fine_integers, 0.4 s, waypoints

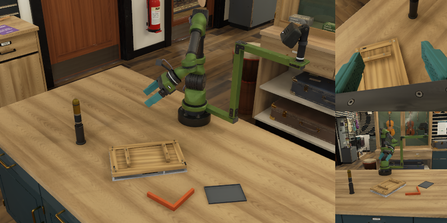R 363 55 280, 61 -49 -62, -63 -78 0, 92. Camera 1329 1145 1051, -61 -61 -50, -71 70 0
36296,5472,28042,24503,-8598,11755,9242

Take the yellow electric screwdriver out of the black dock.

44639,-7734,23549,22253,-11121,11309,9242
